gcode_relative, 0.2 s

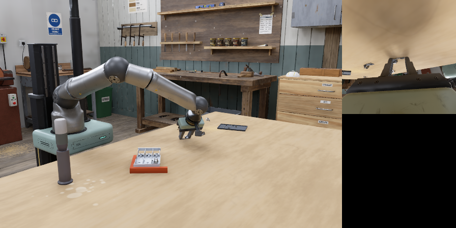R 478 332 19, -55 33 -77, -51 -86 0, 33. Base. Camera 1280 -787 430, -61 77 -22, 78 62 0

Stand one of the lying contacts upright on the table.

G91 G1 X0.0 Y0.0 Z0.0 A0.0 B0.0 C0.0 S48.3
